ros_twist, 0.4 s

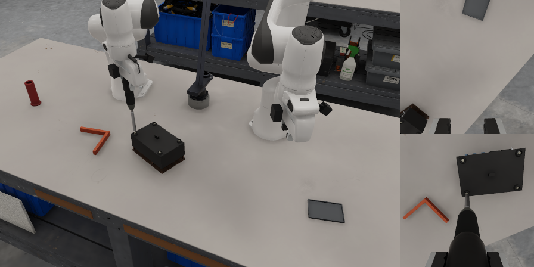R 410 -84 1070, -2 2 -100, 48 88 0, 37. L 469 479 1091, 0 0 -100, 86 51 0, 32. Camera 1274 567 1697, -71 -31 -63, -41 91 1

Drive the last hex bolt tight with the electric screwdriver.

right_twist: {linear: {x: 0.000, y: 0.000, z: -0.026}, angular: {x: 0.00, y: 0.00, z: 0.00}}
right_gripper: {position: 0.001}
left_twist: {linear: {x: 0.000, y: 0.000, z: 0.000}, angular: {x: 0.00, y: 0.00, z: 0.00}}
left_gripper: {position: 0.032}
